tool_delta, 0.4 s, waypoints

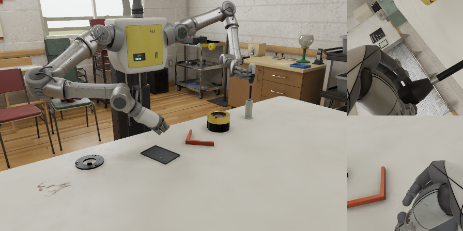R -64 477 1144, 27 72 64, 81 19 -56, 4, tips 17 36 122, 19 65 124, 7 47 80, -11 43 71. L 413 332 1519, 80 12 -59, 60 -5 80, 27, tips 15 -29 134, 26 -73 135, 7 -73 135, -11 -72 131. Base. Camera 583, -1 35 94, 100 2 0

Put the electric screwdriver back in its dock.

R428454455484487516502t500499500i500501500m500500500r500500500 L502501501499500500485t497471490i498514496m500508497r499505499 B500500500
